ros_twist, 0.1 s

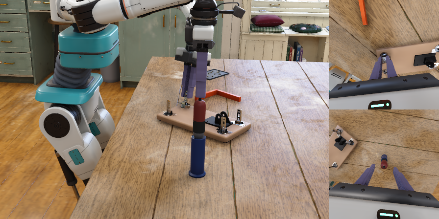R 475 -546 255, 0 1 -100, -1 -100 -1, 70. L 420 -79 70, -11 -16 -98, 82 -58 0, 15. Base. Camera 485 -1640 619, -9 93 -36, 100 10 1

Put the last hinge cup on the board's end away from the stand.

right_twist: {linear: {x: 0.000, y: 0.000, z: 0.000}, angular: {x: 0.00, y: 0.00, z: 0.00}}
right_gripper: {position: 0.070}
left_twist: {linear: {x: -0.008, y: -0.012, z: -0.011}, angular: {x: 0.30, y: -0.28, z: 0.00}}
left_gripper: {position: 0.000}
cmd_vel: {linear: {x: 0.000, y: 0.000}, angular: {z: 0.00}}
